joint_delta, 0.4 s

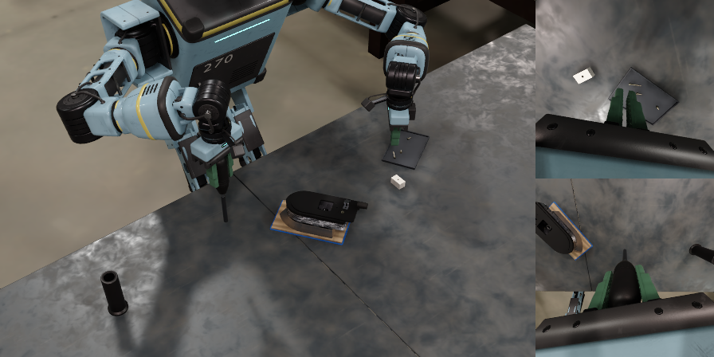R joints 125 52 -81 98 98 -104 34, 513 -298 1042, 0 1 -100, 23 -97 -1, 35. L joints 84 46 -60 105 70 -100 103, 497 254 847, 0 -1 -100, -78 62 -1, 8. Torso joints 402. Base. Camera 1572 -868 2164, -61 40 -69, 58 81 -4

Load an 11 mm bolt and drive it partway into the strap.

R501500500500500499500465 L424606557543505529719501 B500500500
